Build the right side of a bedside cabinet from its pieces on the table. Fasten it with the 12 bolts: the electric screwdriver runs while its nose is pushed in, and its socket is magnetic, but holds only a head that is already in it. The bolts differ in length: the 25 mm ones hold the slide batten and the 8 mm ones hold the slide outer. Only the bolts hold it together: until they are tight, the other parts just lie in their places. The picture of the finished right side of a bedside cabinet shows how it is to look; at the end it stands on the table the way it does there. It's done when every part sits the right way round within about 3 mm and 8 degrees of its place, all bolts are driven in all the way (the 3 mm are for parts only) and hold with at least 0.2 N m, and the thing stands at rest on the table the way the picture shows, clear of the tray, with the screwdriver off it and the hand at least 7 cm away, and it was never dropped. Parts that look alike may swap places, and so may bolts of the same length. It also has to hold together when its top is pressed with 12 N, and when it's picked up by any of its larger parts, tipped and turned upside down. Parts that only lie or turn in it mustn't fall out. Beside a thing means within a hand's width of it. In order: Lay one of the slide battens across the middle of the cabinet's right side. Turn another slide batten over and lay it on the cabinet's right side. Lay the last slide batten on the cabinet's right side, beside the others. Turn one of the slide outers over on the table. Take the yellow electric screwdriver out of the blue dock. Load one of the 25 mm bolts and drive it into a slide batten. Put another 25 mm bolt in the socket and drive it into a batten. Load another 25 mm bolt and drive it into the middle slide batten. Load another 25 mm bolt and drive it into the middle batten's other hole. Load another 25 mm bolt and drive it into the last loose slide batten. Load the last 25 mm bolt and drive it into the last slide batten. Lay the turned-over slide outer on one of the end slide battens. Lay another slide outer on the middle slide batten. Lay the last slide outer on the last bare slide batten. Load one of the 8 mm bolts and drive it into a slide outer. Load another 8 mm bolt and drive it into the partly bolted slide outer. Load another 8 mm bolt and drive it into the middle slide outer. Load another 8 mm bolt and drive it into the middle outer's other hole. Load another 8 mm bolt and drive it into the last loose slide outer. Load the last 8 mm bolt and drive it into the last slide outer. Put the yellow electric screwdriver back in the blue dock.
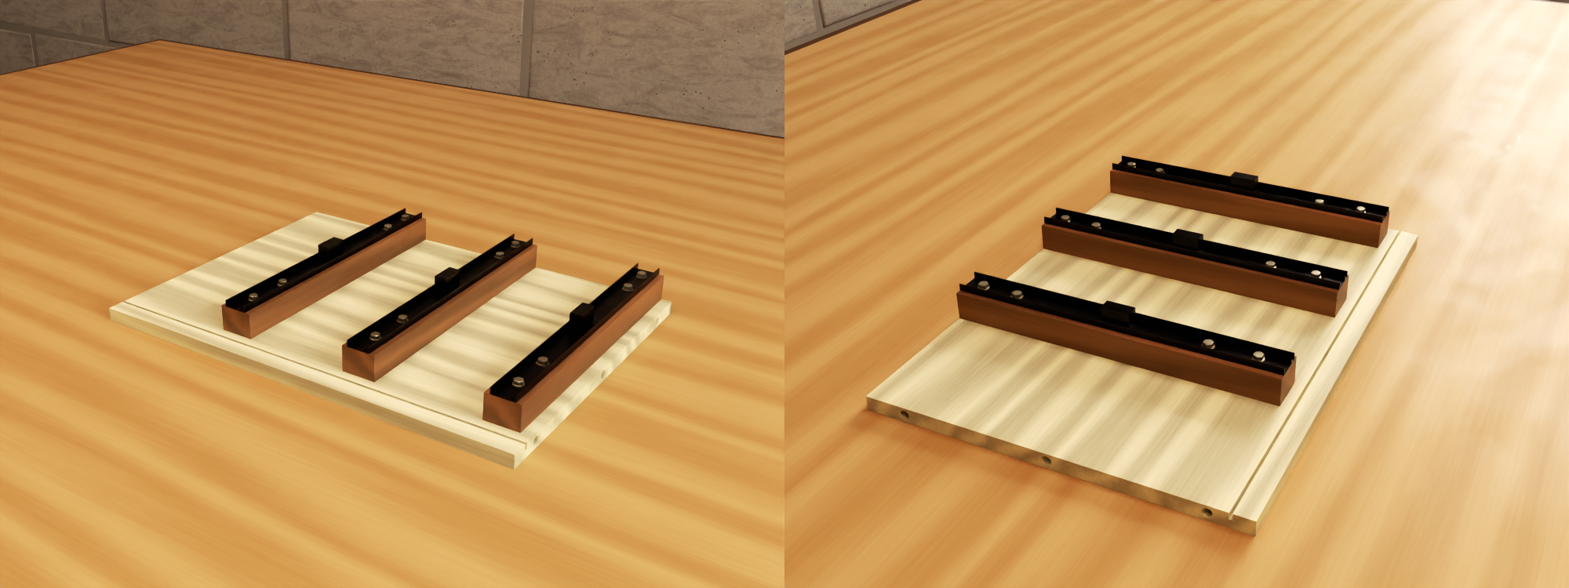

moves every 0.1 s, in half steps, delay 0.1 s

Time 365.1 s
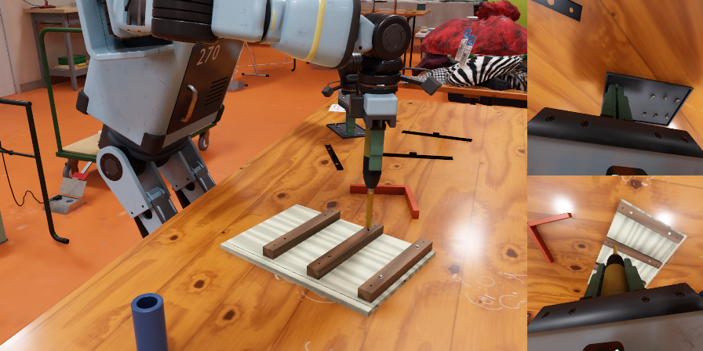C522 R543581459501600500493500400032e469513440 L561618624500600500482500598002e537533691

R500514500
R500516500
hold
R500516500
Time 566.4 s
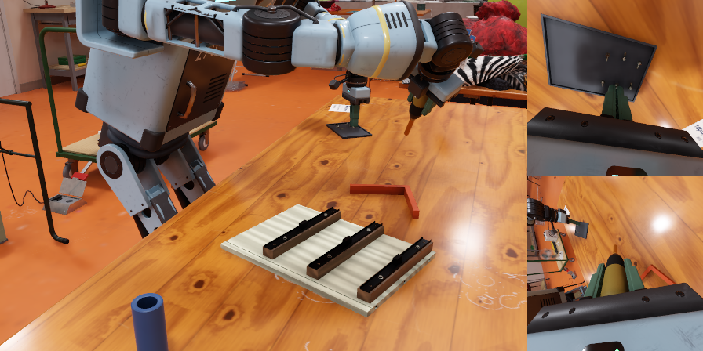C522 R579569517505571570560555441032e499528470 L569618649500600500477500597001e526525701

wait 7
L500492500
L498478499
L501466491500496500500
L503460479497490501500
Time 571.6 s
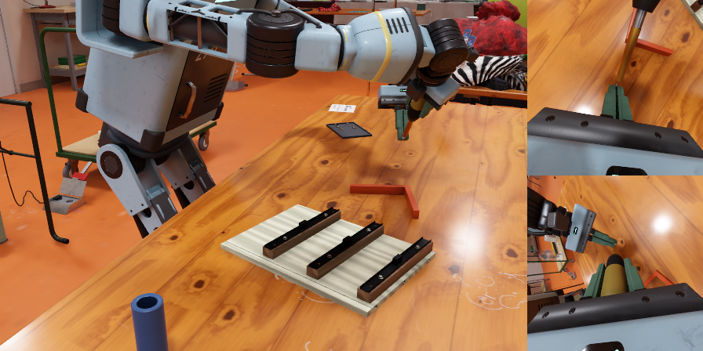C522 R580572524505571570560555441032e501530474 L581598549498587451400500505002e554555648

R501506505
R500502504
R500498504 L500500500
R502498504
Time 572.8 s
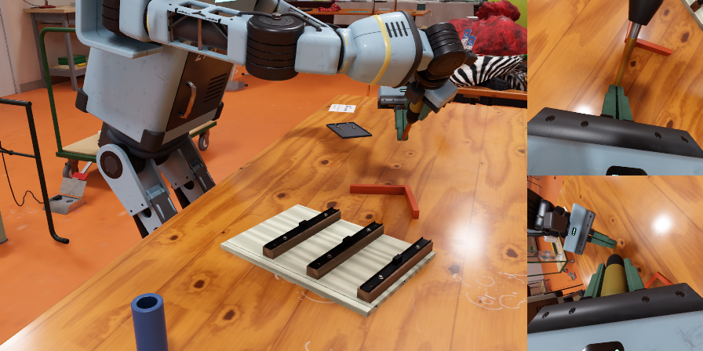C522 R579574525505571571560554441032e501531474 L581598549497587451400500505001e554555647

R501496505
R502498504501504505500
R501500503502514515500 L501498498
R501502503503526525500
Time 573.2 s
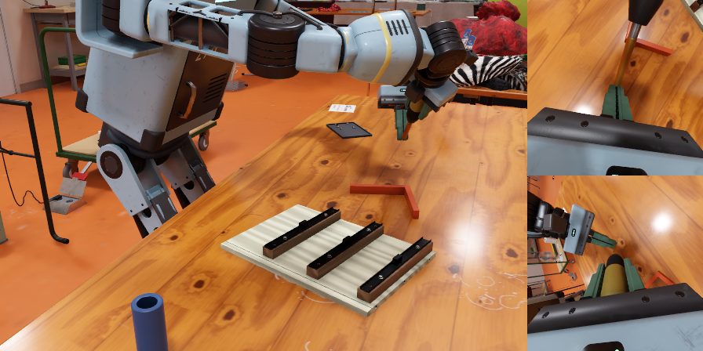C522 R580573525505571570556556439032e501530474 L581598549497587451400500505001e554555647

R500500500502532532500
R499500502503534534500
R501500503502536536500
R501500503502536536500
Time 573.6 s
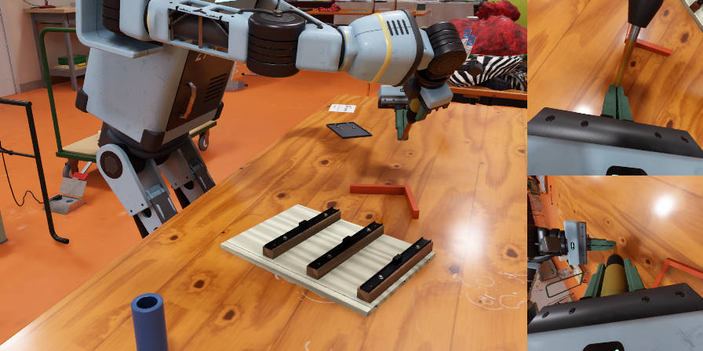C522 R580574525505571570526567430032e501530474 L581598549497587451400500505001e554555647

R501500503503536534500
R501500503504536535500
R501500503503536537500
R500500504502536536500
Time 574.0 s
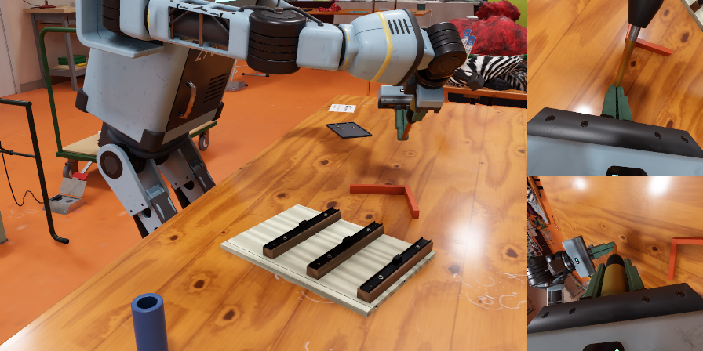C522 R580574525504571570483569430032e502528474 L581598549497587451400500505001e554555647

R500500504503536534500
R499500502503536534500
R499500502503536534500
R498500503503532530500
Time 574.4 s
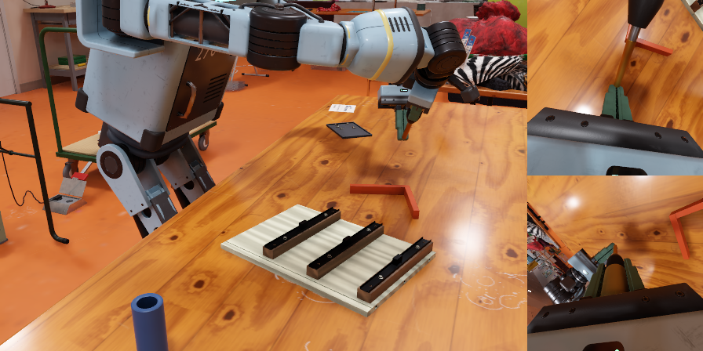C522 R580574525505572569448561440032e501527474 L581598549497587451400500505001e554555647

R500500504503524523500
R501500503501514514500
hold
hold
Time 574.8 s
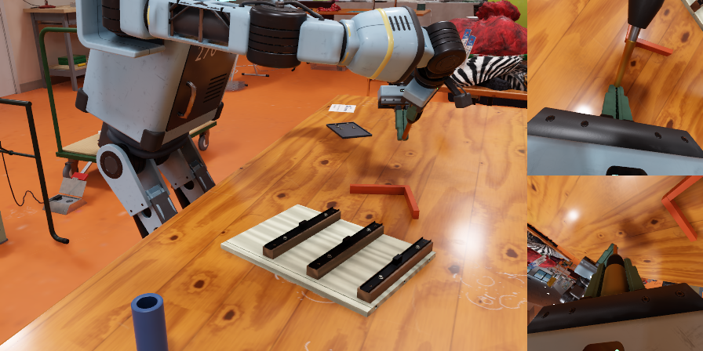C522 R580574525505572569434554448032e502527474 L581598549497587451400500505001e554555647

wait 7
L501498498500500500515
L501498498500500500512
L498500499
hold
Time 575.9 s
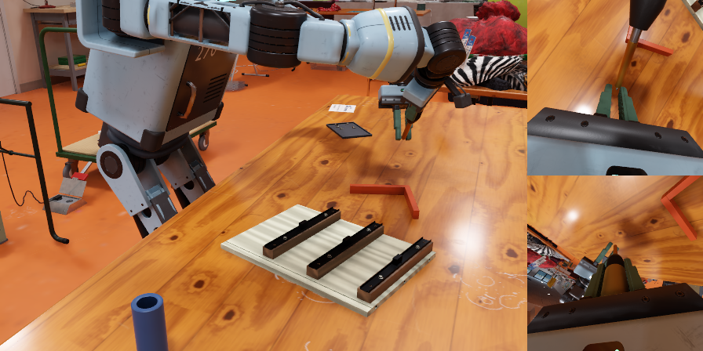C522 R580574525504572569434554448032e502527474 L581598549497587451400500505014e554555647

hold
hold
R500498500502500501500 L500500500
hold
hold
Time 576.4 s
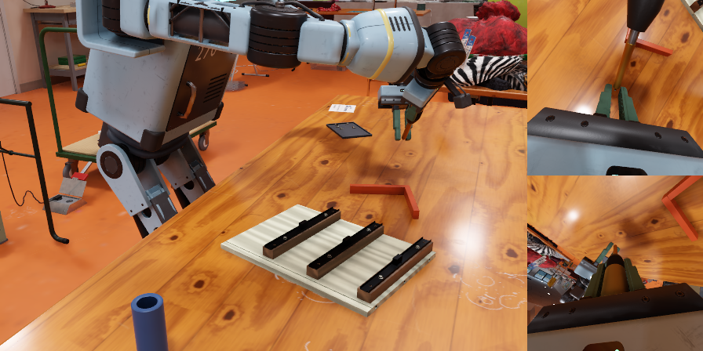C522 R580574526504572569434554448032e502527474 L581598549497587451400500505014e554555647

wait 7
R498498499
hold
hold
hold
hold
R500494496 L499494506
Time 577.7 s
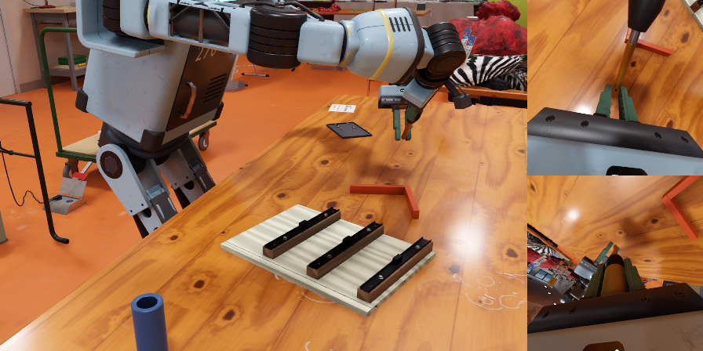C522 R580574526504572570434554448032e502527474 L581598549497587451400500505014e554555647

R499484486 L499484518498500499500
R497478475498500499500 L499478532499504497495
R491480464495496497500 L495484546503512495500
R482486449491494495500 L490496564508522491500
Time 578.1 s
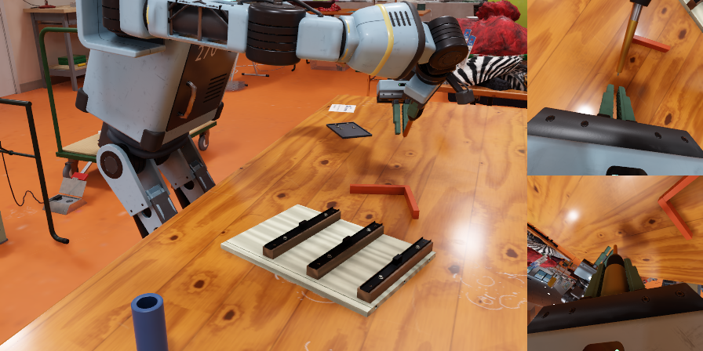C522 R579571520504573568435554446032e500525472 L581595555497587451400502509007e553553653

R474490431487490494500 L482510585513532487500
R466494414484486492500 L477518596515540483500
R464498406482486491500 L479520600516544482500
R460498401479486492500e462474454 L479520604518544483500
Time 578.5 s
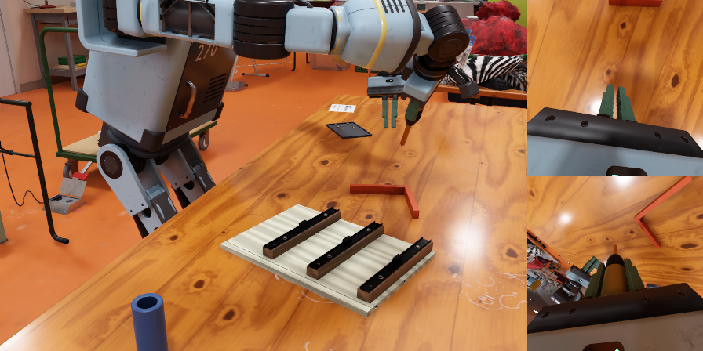C522 R573570506503579561442551436032e496522465 L577597572496592460406510533007e551550664

R457494401479484492500 L477516603517544484500
R456492403479484492500 L476514602515546486500
R457496404479484492500 L473516603517546487500
R462496405479484492500 L476514602516546489500
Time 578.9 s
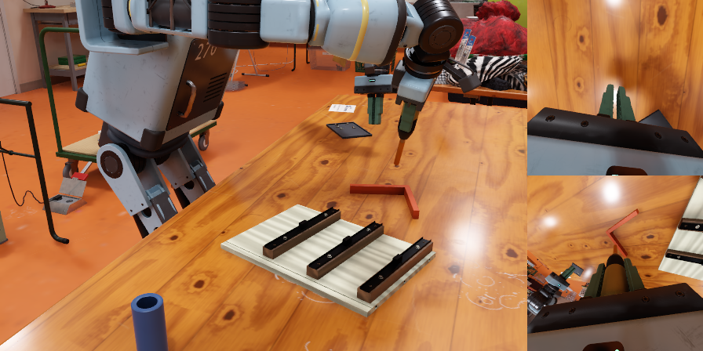C522 R563569482502589546455542421032e485516453 L571601598497597474427515567007e542541682

R463496403481484493500 L475516604516548489500
R461496402480484495500 L476516602517546491500
R461496402480482495500 L476516602519546493500
R460496403479482497500 L476516602518548494500
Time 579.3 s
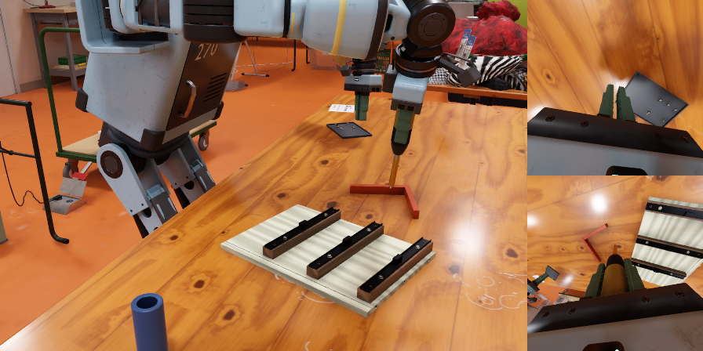C522 R555569463502594533466532412032e478514448 L567604617497599486452511587007e536534691

R458496402479482497500e464482478 L477520600516546493500
R458494402479482497500 L479526588513540494500
R460494401479482497500 L484536565511530497500
R461494402480484498500 L491538539508518498500
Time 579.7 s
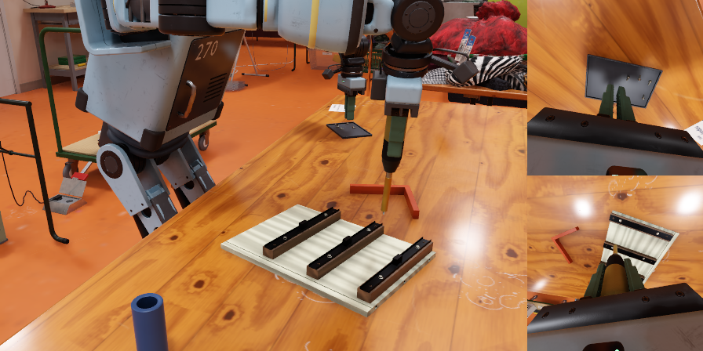C522 R545568439501599516481516403032e469510442 L562610639499600498485502599007e526525701

R461494399479484499500 L497532517
R463496407480484498500 L500522504500502500500
R467506424485486498500
R477514446488490500500
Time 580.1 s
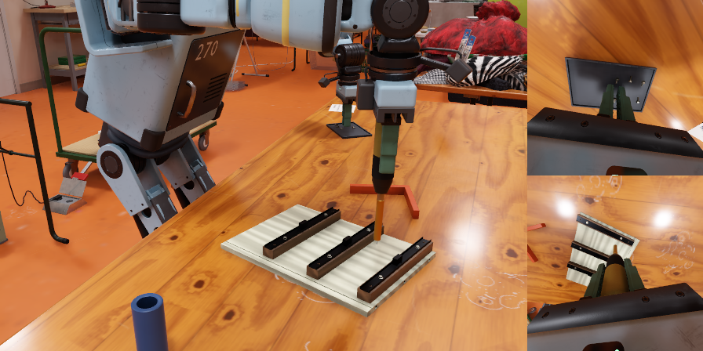C522 R537568419501600503493503400032e463510439 L561615641499600500489500599007e526526700

R489522475
R499520495498498499500 L500500500
R500510500
hold
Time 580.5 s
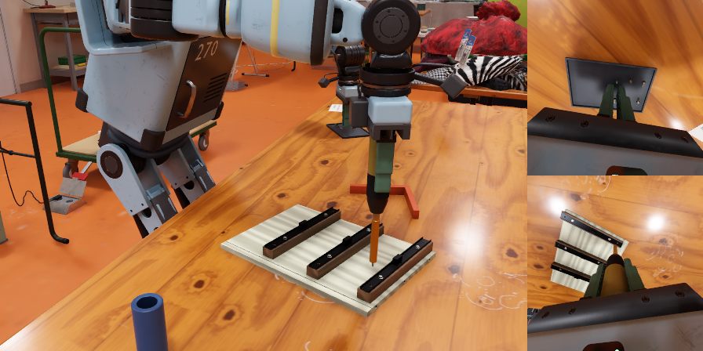C522 R536572416501600500495500400032e462512438 L561615641499600500488500599007e526526700

hold
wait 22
L497502501
L495504501500498500500
L495504501
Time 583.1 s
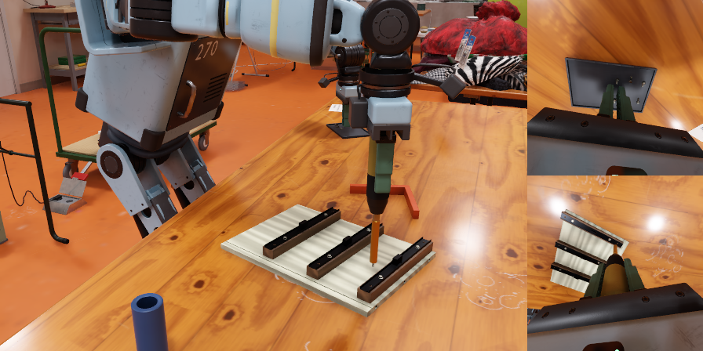C522 R536572416501600500495500400032e462512438 L561616641499600500488500599007e526526700

L496506500500498500500
L498508499
L498510499
L500508500
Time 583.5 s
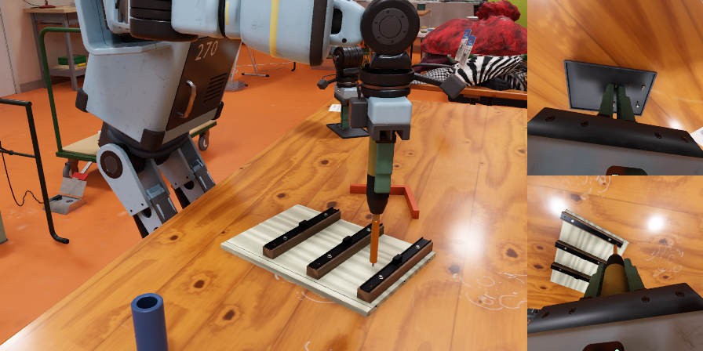C522 R536572416501600500495500400032e462512438 L560617641499600500487500599007e526526700

L500504500
L498502499
L497504501
L499504502
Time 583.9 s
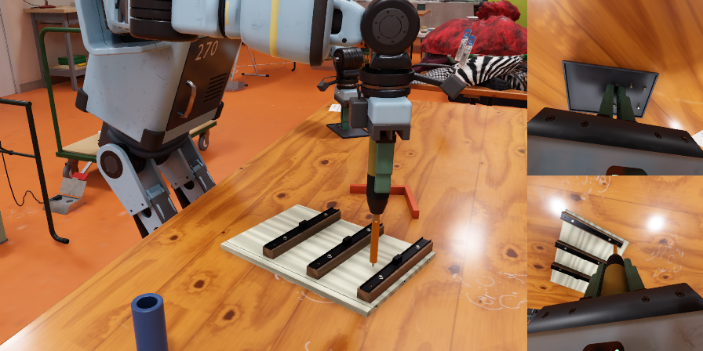C522 R536572416501600500495500400032e462512438 L560618640499600500487500599007e526527700

L500500500
hold
hold
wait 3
L502500501500500500493
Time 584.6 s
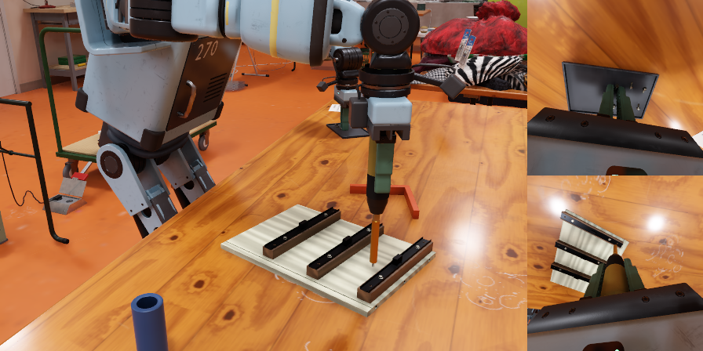C522 R536572416501600500495500400032e462512438 L560618640499600500487500599007e526527700

hold
hold
hold
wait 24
R498508496
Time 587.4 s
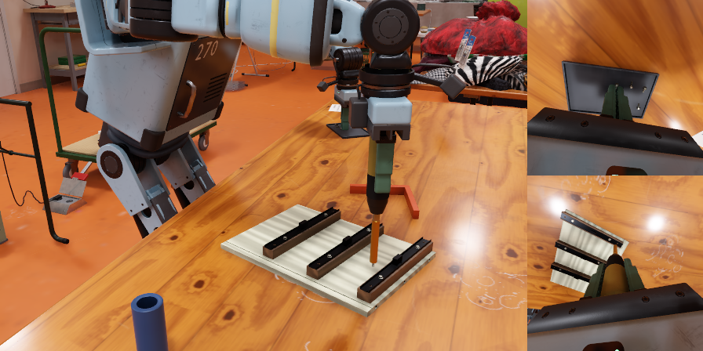C522 R536572416501600500495500400032e462512438 L560618640499600500487500599001e526527700

R497518493
R495522492
R496522495
R498518496
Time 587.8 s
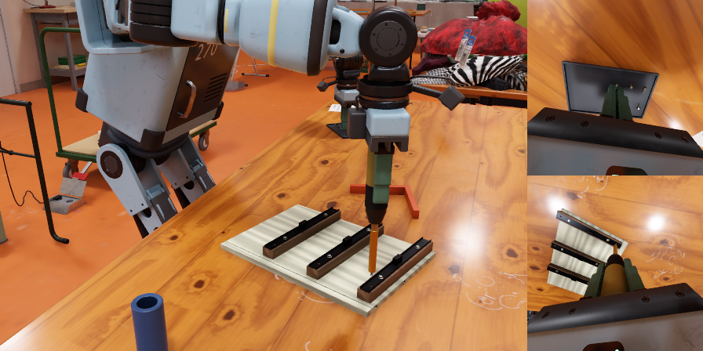C522 R535576414501600500495500400032e462513438 L560618640499600500487500599001e526527700

R498512499
R500510500
R500510500
hold
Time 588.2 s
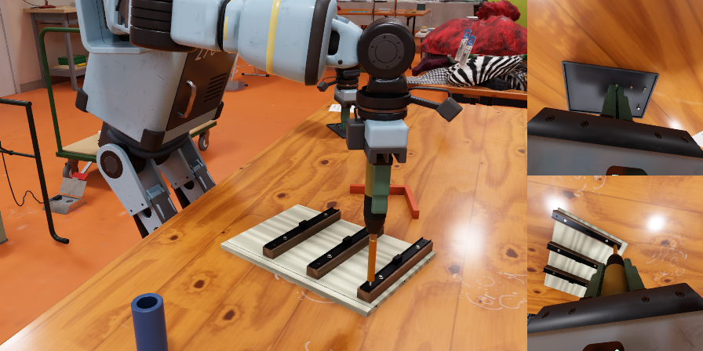C522 R535580414501600500495500400032e462515438 L560618640499600500487500599001e526527700

R500500500
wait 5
R500498500
R500504500
R499508502
R499510502
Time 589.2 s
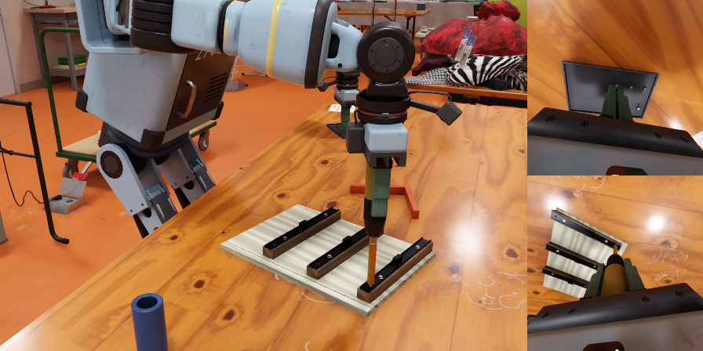C522 R535580414501600500495500400032e462515438 L560618640499600500487500599001e526527700

R499516502
R500516500
R500516500
R499516502
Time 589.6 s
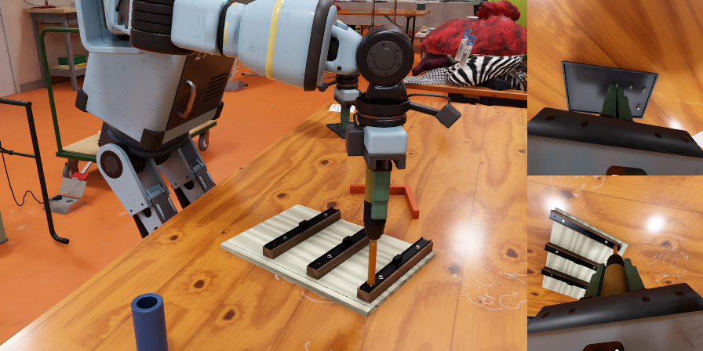C522 R535581414501600500495500400032e462516438 L560618641499600500487500599001e526527700

R499518502
hold
hold
R498520499
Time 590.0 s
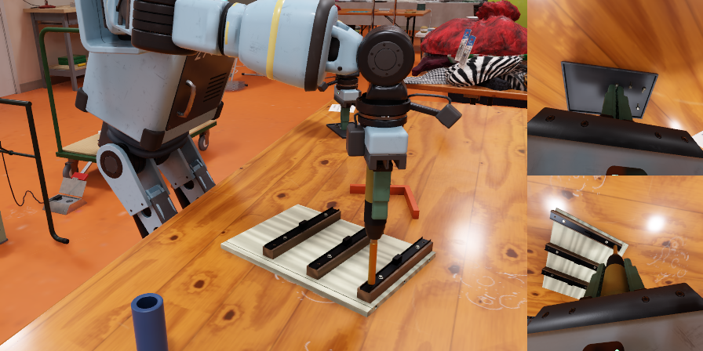C522 R535581414501600500495500400032e462516439 L560618641499600500487500599001e526527700

hold
R500520500
hold
R500520500 L501500498
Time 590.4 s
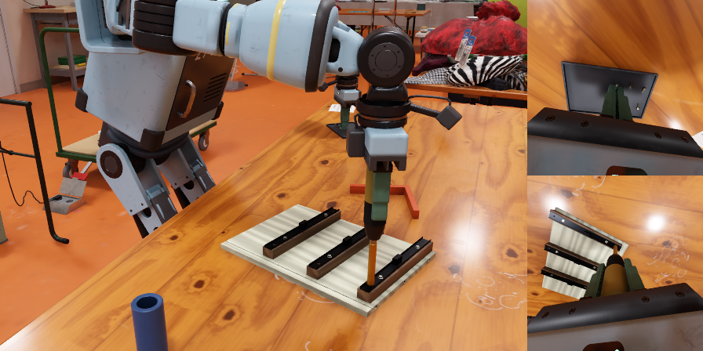C522 R535582414501600500495500400032e463516439 L560618641499600500487500599001e526527700

hold
hold
R500520500
hold
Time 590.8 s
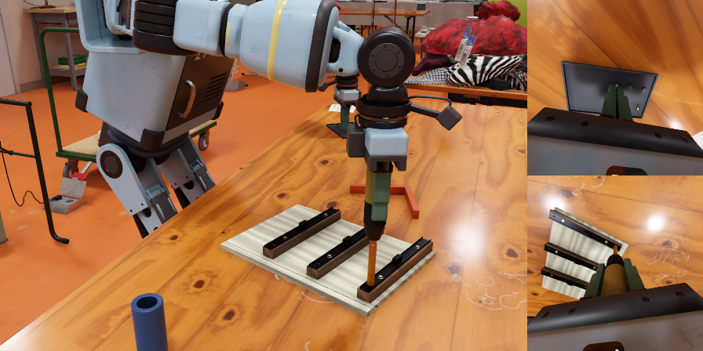C522 R535582414501600500495500400032e463516439 L560618641499600500487500599001e526527700

hold
R498520499
hold
hold
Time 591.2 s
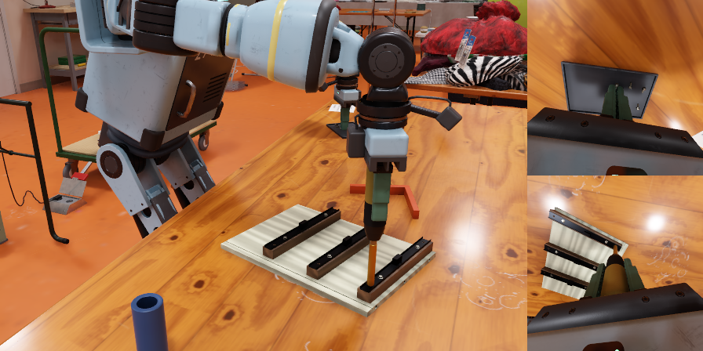C522 R535582414501600500495500400032e463516439 L560618641499600500487500599001e526527700

R500520500
hold
R500520500
hold
